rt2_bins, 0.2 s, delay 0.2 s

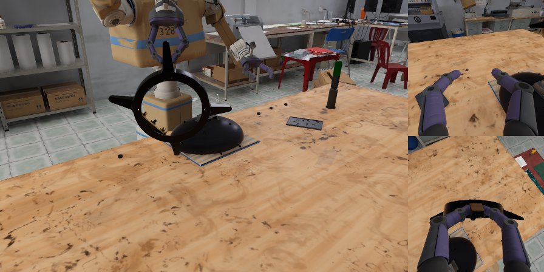R 523 -429 380, 43 -40 -81, -69 -73 0, 15, tips 0 -16 144, 0 16 146. L 477 104 220, 84 -44 -32, -46 -89 2, 60, tips 0 38 146, 0 -38 147. Base. Camera 1138 -950 542, -61 66 -43, 73 68 0

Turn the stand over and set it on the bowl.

0 131 159 131 128 128 128 255 128 128 128 128 128 128 128 100 122 128 128 121 134 128 128 128 128 128 128 128 128 128
